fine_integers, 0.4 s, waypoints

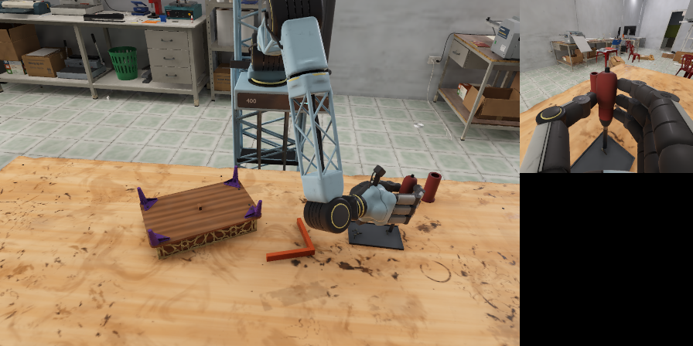R 587 396 142, -58 80 -17, 81 58 -2, 29, tips 0 -27 175, 30 25 177, 0 26 177, -30 23 178. Camera 1359 60 702, -83 -6 -56, -8 100 2
58660,39550,14157,-8314,-15814,-6758,2914,0,-2687,17541,3034,2477,17718,0,2557,17726,-3035,2345,17754

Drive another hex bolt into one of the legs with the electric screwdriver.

58644,39750,14157,-8359,-15817,-6817,1383,0,-697,16840,3034,1328,17409,0,1549,17425,-3034,1429,17435
